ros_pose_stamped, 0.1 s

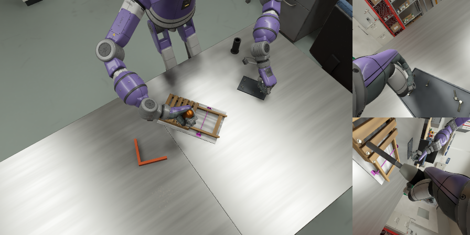R 566 -306 152, 88 23 -42, -27 96 -5, 0, tips 36 63 103, 20 37 70, 6 35 69, -9 32 63. L 545 133 18, 12 -5 -99, -99 7 -12, 0, tips 17 -40 106, 19 -52 108, 6 -45 63, -11 -43 56. Base. Camera 899 -590 1100, -39 22 -89, 55 84 -3
right_pose: {position: {x: 0.5663, y: -0.3064, z: 0.1523}, orientation: {x: -0.130, y: 0.832, z: 0.055, w: 0.536}}
right_gripper: {position: 0.0000}
right_thumb: {thumb_x: 0.0355, thumb_y: 0.0631, thumb_z: 0.1031}
right_index: {index_x: 0.0198, index_y: 0.0365, index_z: 0.0697}
right_middle: {middle_x: 0.0055, middle_y: 0.0355, middle_z: 0.0691}
right_ring: {ring_x: -0.0092, ring_y: 0.0320, ring_z: 0.0633}
left_pose: {position: {x: 0.5454, y: 0.1328, z: 0.0176}, orientation: {x: -0.679, y: 0.731, z: -0.057, w: 0.028}}
left_gripper: {position: 0.0000}
left_thumb: {thumb_x: 0.0174, thumb_y: -0.0400, thumb_z: 0.1060}
left_index: {index_x: 0.0192, index_y: -0.0522, index_z: 0.1080}
left_middle: {middle_x: 0.0061, middle_y: -0.0447, middle_z: 0.0628}
left_ring: {ring_x: -0.0107, ring_y: -0.0434, ring_z: 0.0559}
base: {forward: 0.0000, left: 0.0000, turn_left: 0.000}

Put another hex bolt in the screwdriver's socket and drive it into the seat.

right_pose: {position: {x: 0.5663, y: -0.3064, z: 0.1562}, orientation: {x: -0.130, y: 0.834, z: 0.055, w: 0.534}}
right_thumb: {thumb_x: 0.0342, thumb_y: 0.0655, thumb_z: 0.1018}
right_index: {index_x: 0.0208, index_y: 0.0456, index_z: 0.0557}
right_middle: {middle_x: 0.0045, middle_y: 0.0455, middle_z: 0.0571}
right_ring: {ring_x: -0.0104, ring_y: 0.0439, ring_z: 0.0542}
left_pose: {position: {x: 0.5454, y: 0.1328, z: 0.0231}, orientation: {x: -0.680, y: 0.731, z: -0.057, w: 0.028}}
left_thumb: {thumb_x: 0.0184, thumb_y: -0.0470, thumb_z: 0.1019}
left_index: {index_x: 0.0206, index_y: -0.0476, index_z: 0.1053}
left_middle: {middle_x: 0.0061, middle_y: -0.0444, middle_z: 0.0634}
left_ring: {ring_x: -0.0108, ring_y: -0.0435, ring_z: 0.0558}
